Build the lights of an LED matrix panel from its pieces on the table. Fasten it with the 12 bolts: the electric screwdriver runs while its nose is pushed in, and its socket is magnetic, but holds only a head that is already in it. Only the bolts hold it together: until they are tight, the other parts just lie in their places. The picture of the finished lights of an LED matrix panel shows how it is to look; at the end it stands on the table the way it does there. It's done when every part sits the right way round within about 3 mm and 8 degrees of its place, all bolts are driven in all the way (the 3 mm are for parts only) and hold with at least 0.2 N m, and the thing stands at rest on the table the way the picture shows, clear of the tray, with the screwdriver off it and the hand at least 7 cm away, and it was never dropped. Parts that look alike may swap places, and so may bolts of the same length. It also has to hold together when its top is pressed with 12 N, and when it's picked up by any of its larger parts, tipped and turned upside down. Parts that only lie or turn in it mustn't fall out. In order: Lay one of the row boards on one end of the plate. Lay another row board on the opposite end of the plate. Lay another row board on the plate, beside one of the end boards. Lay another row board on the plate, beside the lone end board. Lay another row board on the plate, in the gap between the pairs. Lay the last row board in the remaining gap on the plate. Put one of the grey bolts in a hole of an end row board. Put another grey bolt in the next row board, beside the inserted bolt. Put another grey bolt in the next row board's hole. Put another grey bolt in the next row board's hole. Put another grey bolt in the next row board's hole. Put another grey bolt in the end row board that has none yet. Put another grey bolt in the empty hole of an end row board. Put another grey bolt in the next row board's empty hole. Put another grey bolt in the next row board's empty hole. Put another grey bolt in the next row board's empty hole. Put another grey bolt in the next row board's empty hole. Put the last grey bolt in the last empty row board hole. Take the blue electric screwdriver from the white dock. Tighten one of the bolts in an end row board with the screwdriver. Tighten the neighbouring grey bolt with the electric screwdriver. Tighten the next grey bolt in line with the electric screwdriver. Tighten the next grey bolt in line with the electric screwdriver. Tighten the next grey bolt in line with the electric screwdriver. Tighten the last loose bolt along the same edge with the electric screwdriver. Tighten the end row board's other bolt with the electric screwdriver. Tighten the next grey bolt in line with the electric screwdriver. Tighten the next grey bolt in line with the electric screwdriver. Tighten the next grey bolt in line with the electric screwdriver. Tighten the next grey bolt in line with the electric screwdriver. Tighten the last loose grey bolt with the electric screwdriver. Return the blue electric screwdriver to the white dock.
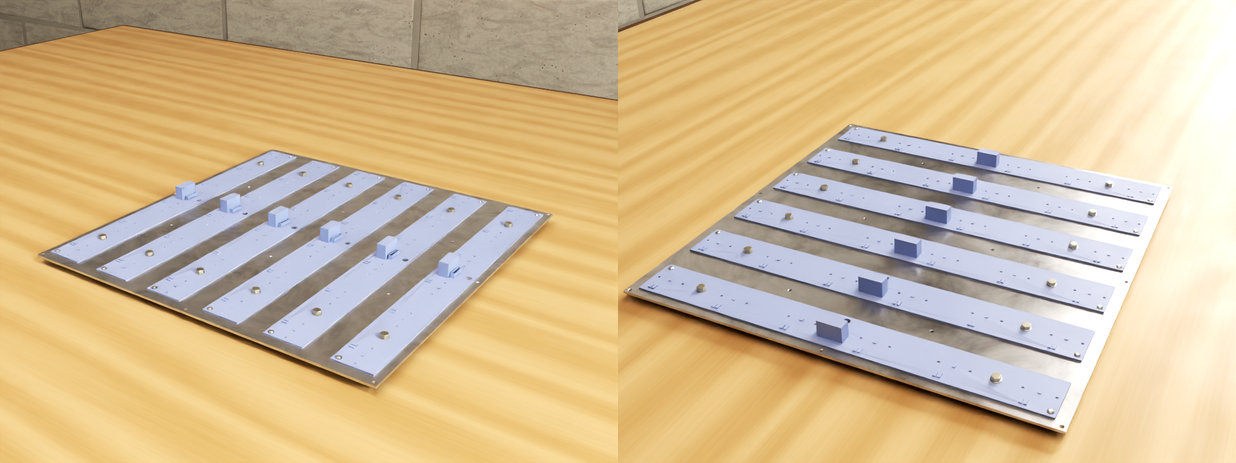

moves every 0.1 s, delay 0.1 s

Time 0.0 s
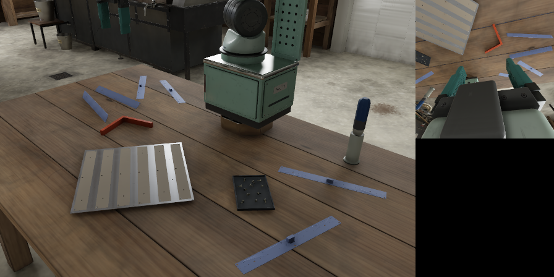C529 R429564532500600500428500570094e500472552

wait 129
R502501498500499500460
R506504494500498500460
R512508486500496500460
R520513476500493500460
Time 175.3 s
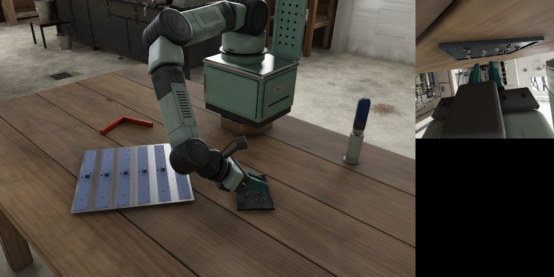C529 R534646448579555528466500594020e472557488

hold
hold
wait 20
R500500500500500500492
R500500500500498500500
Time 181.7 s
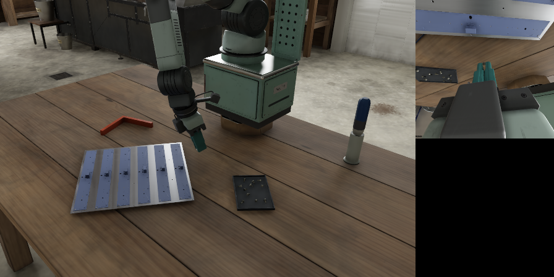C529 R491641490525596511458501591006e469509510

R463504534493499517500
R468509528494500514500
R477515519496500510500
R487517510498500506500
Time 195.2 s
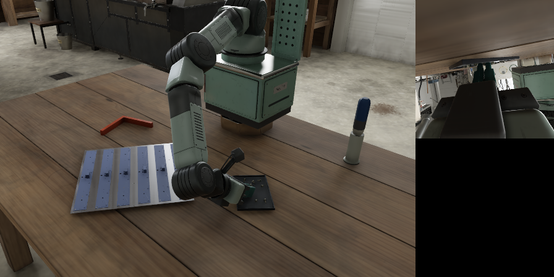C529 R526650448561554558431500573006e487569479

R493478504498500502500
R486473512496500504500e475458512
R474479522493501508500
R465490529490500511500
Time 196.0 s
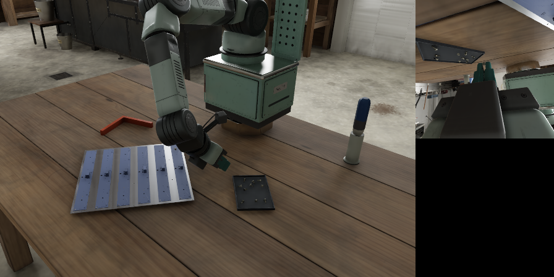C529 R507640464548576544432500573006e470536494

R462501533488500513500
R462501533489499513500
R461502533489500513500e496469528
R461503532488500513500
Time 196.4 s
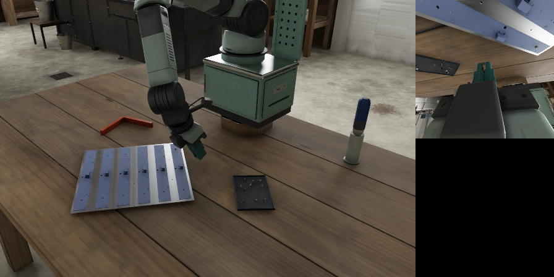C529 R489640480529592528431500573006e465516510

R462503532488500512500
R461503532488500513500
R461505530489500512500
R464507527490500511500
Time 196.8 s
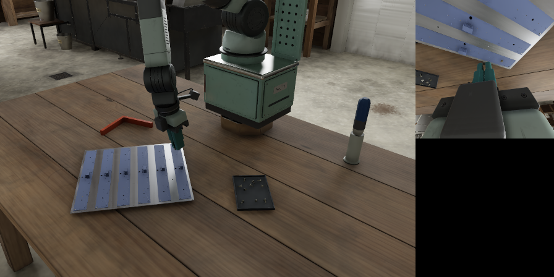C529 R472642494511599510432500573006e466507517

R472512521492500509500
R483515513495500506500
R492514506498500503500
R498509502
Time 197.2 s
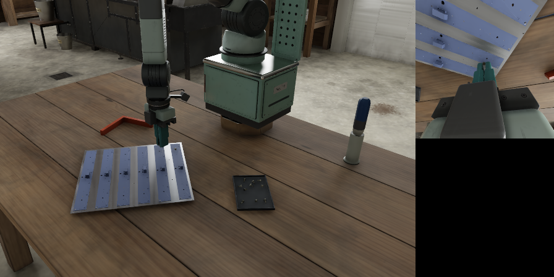C529 R462646502501600500432501573006e468507514

R500505501
hold
hold
hold
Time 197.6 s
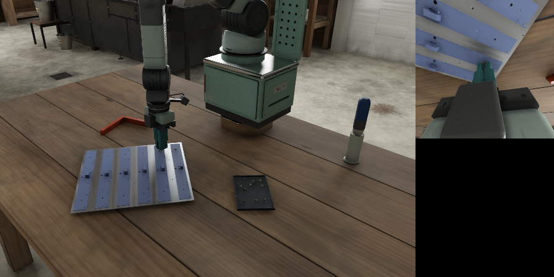C529 R461649503500600500432500573006e468509511

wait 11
R500501500
R500502500
R500503500
R500503500
R500502500
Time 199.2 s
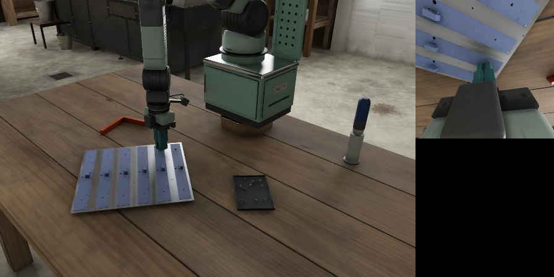C529 R461650503500600500432500573006e468510511

R501502500
hold
hold
hold
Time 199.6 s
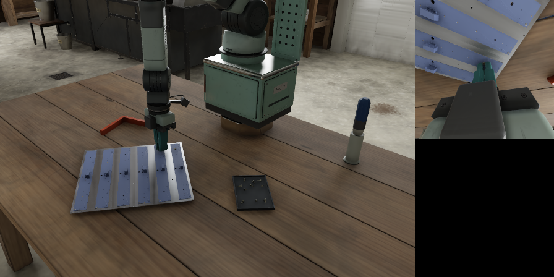C529 R461650503500600500432500573006e469511510

hold
hold
hold
R500501500
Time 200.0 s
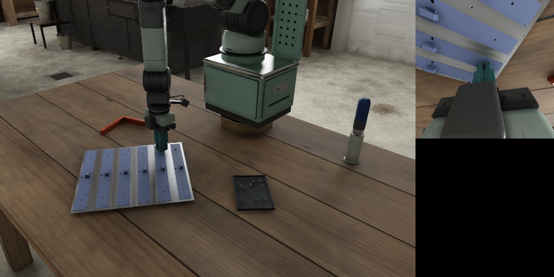C529 R461651503500600500432500573006e469511510

hold
hold
hold
hold
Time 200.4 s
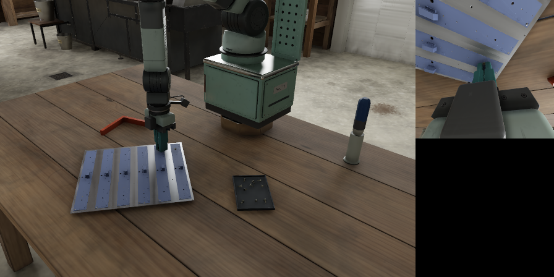C529 R461651503500600500432500573006e468511510

hold
hold
R500500500500500500515
R500500500500500500512
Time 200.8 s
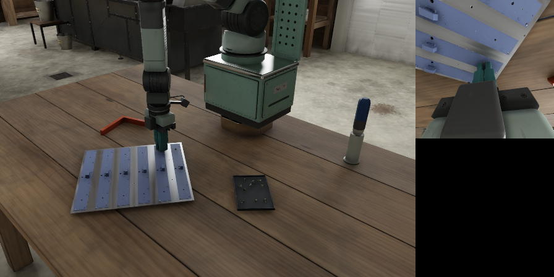C529 R461651503500600500432500573006e468511510

hold
hold
hold
hold
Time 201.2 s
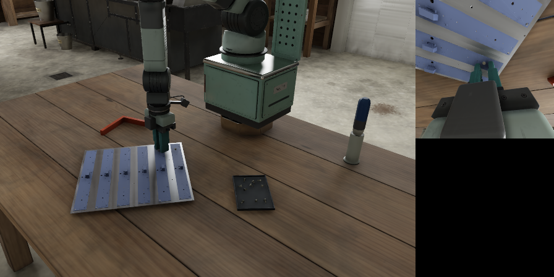C529 R461651503500600500432500573018e468511510

hold
hold
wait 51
R500497500
R501491500500500500505
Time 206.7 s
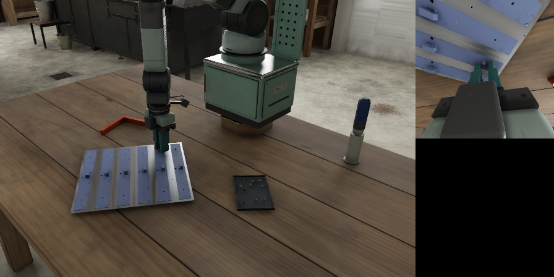C529 R461651503500600500432500573018e468511510

R508484496502500498500
R517479490505499496500
R528481483507498493497
R537488478510498489500e489505508
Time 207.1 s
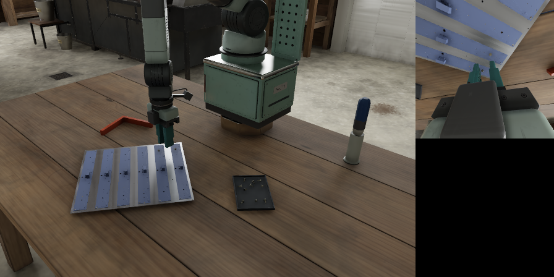C529 R469643499506600506431500572023e468505516

R543494475512498487500
R544497474512498488500
R546498473512498488500
R546498473512498488500e499528476
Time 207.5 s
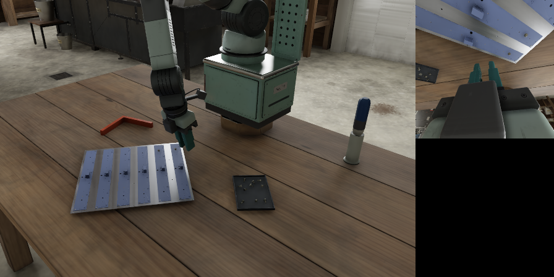C529 R485641489521595522429500570020e466511513

R545499474512498488500
R544500476512498488500
R544499475512498488500
R543499474512498489500
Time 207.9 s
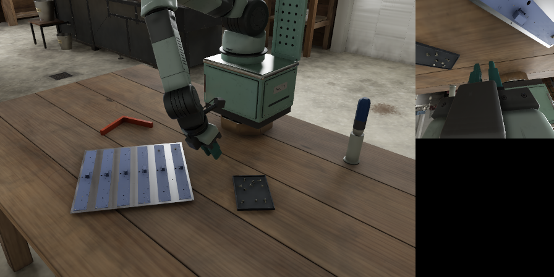C529 R508640476538582542426500567020e469527498

R543499473513498489500
R544499472513499489500e519542472
R544500473512499489500
R543503474512498489500
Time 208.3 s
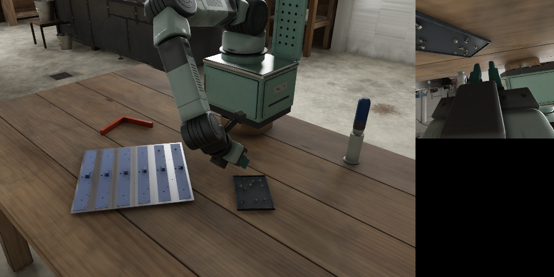C529 R527639463550565558424500566020e478545485

R532510481509498492500
R521518489506499495500
R509518495
R504515498
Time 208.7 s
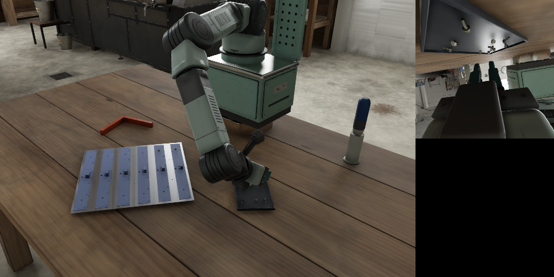C529 R537644458553555564423500564020e486558479

R500509499500500500500
hold
hold
hold
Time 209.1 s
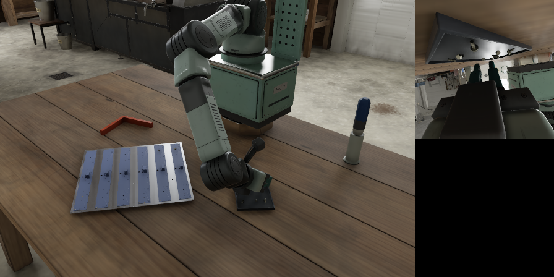C529 R537647457554554565423500564020e488562478

R500500500
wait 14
R500500500500499500490
R499500500500497500500
R499501500500495500500
R499501500500495500500
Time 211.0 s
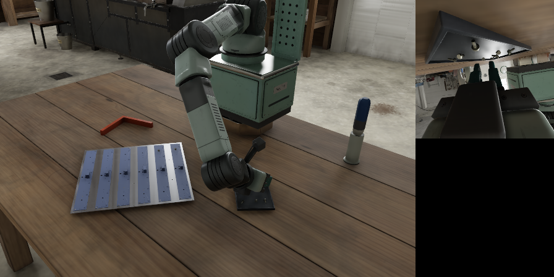C529 R537648457552555566421500562013e489562478

R500502500500497500500
R500504501
R500505501
R500505500
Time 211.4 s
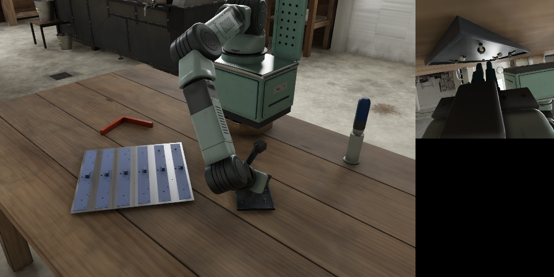C529 R537649458549554568419500559010e491563477

R501504500
hold
R500501500
hold
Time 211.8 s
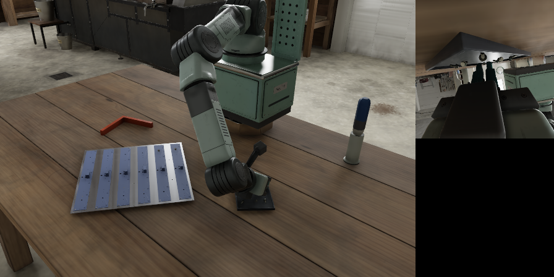C529 R537650457549554568419500559010e491565477

hold
R500501500500500500490
hold
hold
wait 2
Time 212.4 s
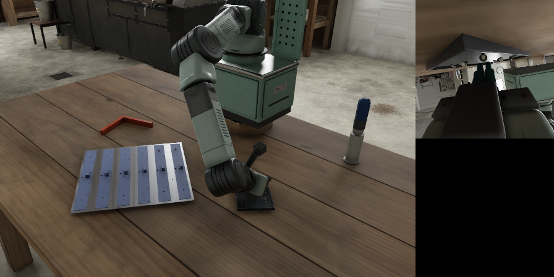C529 R537650457549554568419500559006e491565477

hold
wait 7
R500499501
R500494501
R497486501499500501500
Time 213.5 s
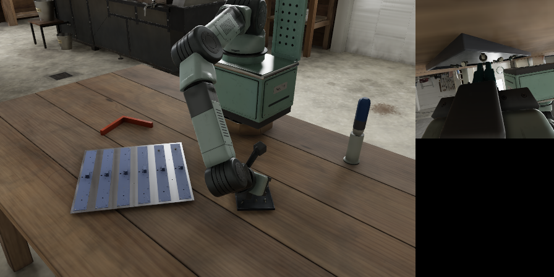C529 R537650457549554568419500559006e491565477

R490478504497500502500e485475507
R481476509495500503500
R468483515492500505500
R457491520489500508500
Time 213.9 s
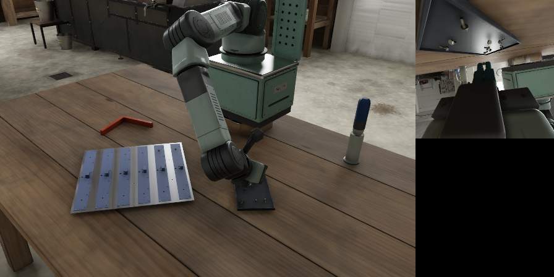C529 R531641461547560565419500558006e482549482

R453498522488500509500
R452500522488500509500
R454500522488500508500e477468528
R453499522488500509500
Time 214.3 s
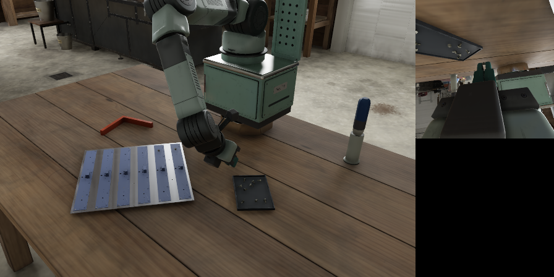C529 R513640469539574554419500559006e474537490

R455500522488500509500
R454502522488499509500e485473530
R453502523488500509500
R455502522488500509500
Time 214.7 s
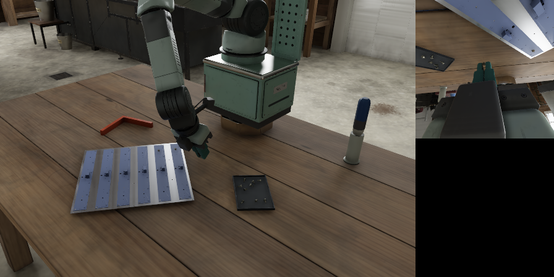C529 R492640479528588539419500558006e465523504

R452502523488500509500
R454502523488500509500
R453502524488500509500
R454503524488500509500e492486529
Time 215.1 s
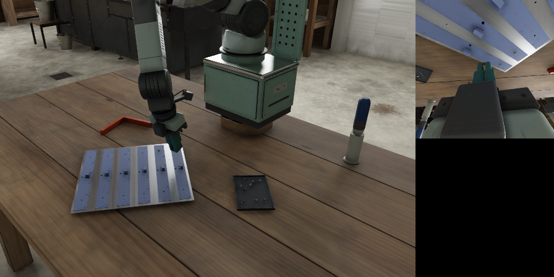C529 R472641489516596522419500558006e462513516

R455504523488500509500
R460506519489500508500
R471511512492500505500
R483514507496500503500
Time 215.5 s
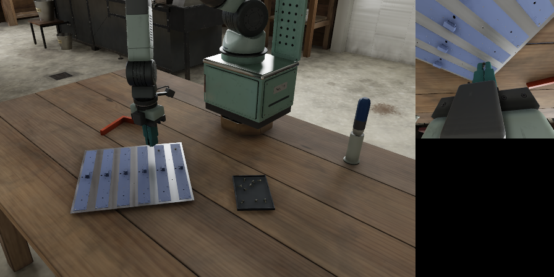C529 R453643499503600504419500558006e458509527

R491513504498500502500
R497509500
R499505499
hold
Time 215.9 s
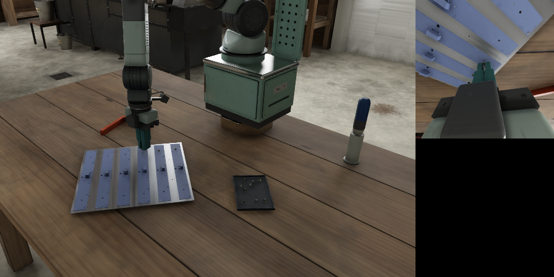C529 R448649501500600500419500558006e457513526

hold
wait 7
R500501500
R499502500
R499503500
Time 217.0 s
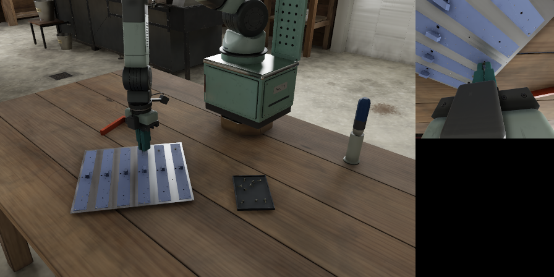C529 R448649501500600500419500558006e457513526

R500503500
R500503500
R500503501
R500503501
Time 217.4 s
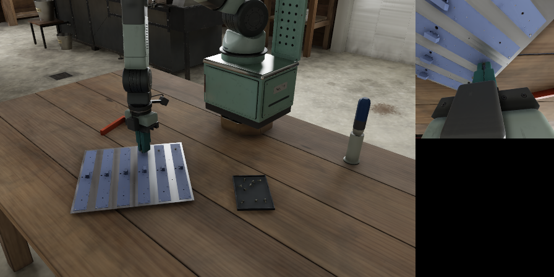C529 R448650501500600500419500558006e456514525

hold
hold
hold
hold
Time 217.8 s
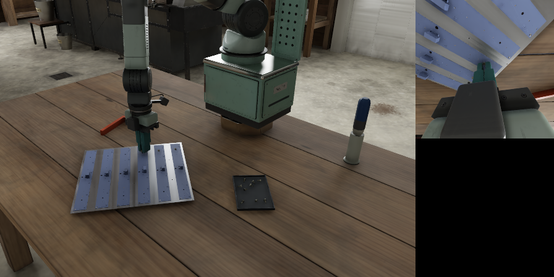C529 R448650501500600499419500558006e456514525

hold
hold
R500501501
R500500501
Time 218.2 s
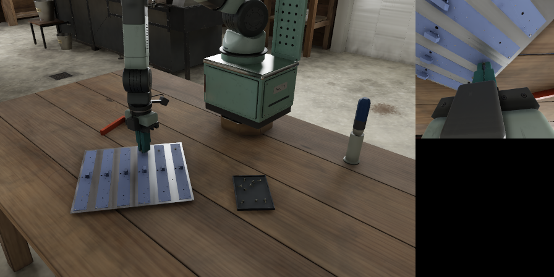C529 R448650501500600499419500558006e456514525

hold
R500501500
R500502501
hold
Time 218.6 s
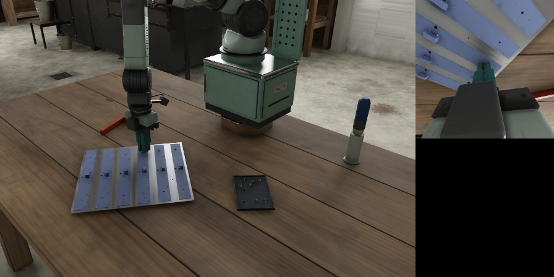C529 R448650501500600500419500558006e456514525

hold
hold
hold
hold
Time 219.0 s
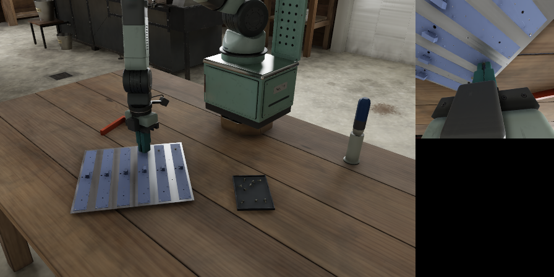C529 R448651501500600500419500558006e456514525

hold
R500500500500500500514
R500500500500500500512
hold
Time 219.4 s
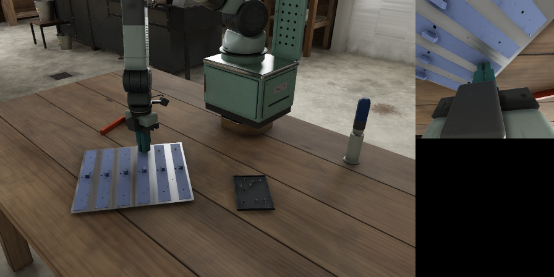C529 R448651501500600500419500558006e456514525

hold
hold
hold
hold
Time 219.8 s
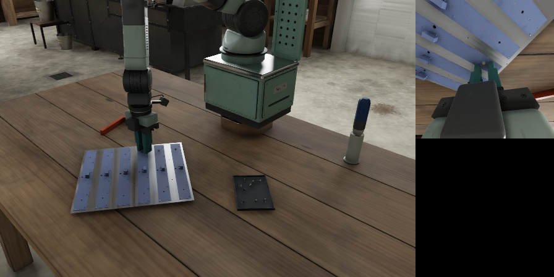C529 R448651501500600500419500558018e456514525

hold
hold
hold
hold
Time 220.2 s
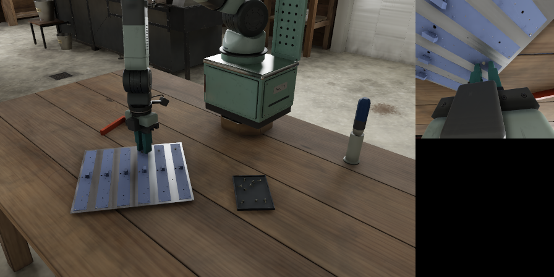C529 R448651501500600500419500558018e456514525

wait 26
R500498500
R500492500
R505485497502501499505
R516479491505502497500
R528480484508503494500
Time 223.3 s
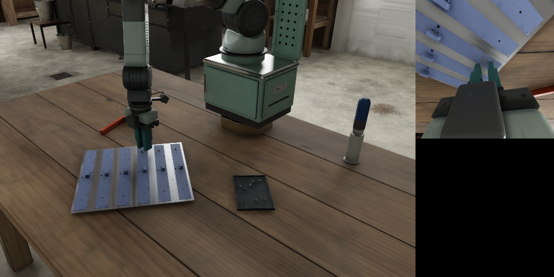C529 R450646500501600502419500559021e458510527

R538487478511504491497
R543494474512505490500
R544498473513506490500e501519476
R544498472513506489500
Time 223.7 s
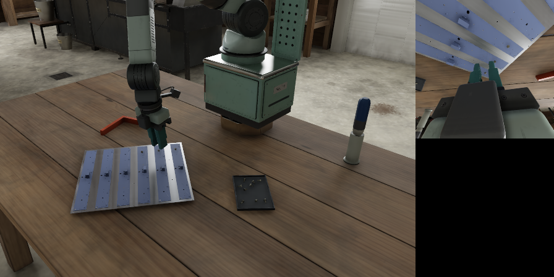C529 R466641490515597517424500564020e460514519

R545498471512506488500
R546498470512505488500
R546499471512505488500
R545499471512506488500
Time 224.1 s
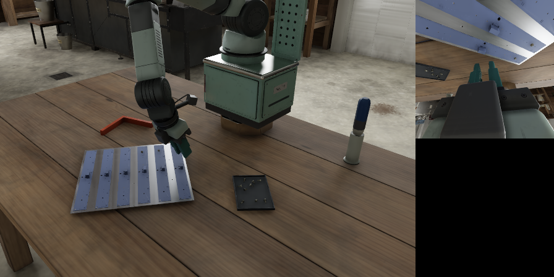C529 R483640479531590531429500570020e461522509

R544500471511506488500e508535474
R546500470511506487500
R546499472511506487500
R546500473511506487500
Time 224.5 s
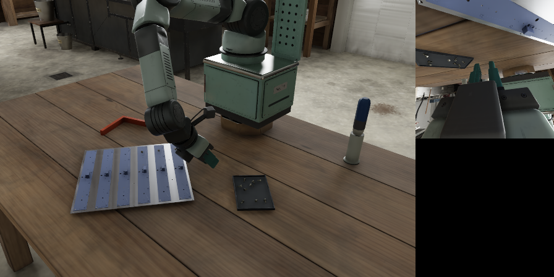C529 R506640464552574543436500577020e467541494

R546503473510506487500
R537509478508505489500
R524515486505503492500e511537489
R514518492
